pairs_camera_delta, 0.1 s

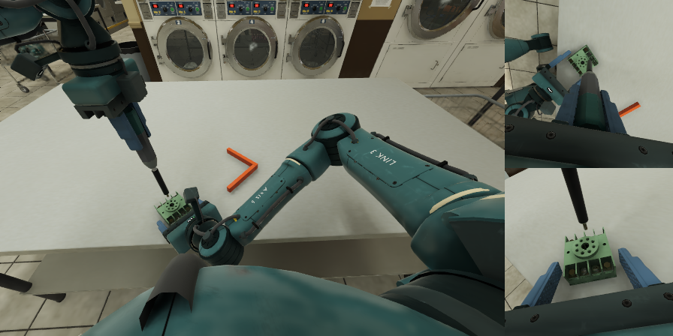R -188 116 488, -65 -11 75, 68 -52 51, 83. L -215 -58 361, 2 70 72, 2 -72 70, 28. Base. Head -17 46. Camera 454, 0 -70 -72

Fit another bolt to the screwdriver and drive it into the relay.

R: position x=+0 y=+2 z=+1 rotation rx=-0.1 ry=+0.1 rz=-0.1 | L: position x=-4 y=+4 z=+13 rotation rx=+0.1 ry=+0.0 rz=+0.0 grip=-28 | base forward=+0 left=+0 turn_left=+0.0
